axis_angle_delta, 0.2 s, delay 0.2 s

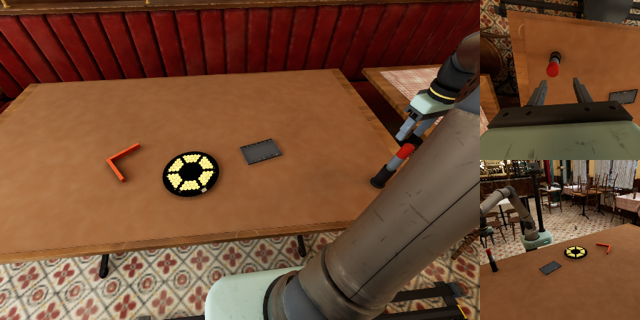R 392 -386 236, 0 1 -100, -17 99 1, 52. Base. Camera 9 141 652, 63 -7 -77, -12 -99 0

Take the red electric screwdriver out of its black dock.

position: -1.1 -1.7 -0.1; rotation: -0.14 0.02 -0.99 3.5
base: 0.0 0.0 0.0
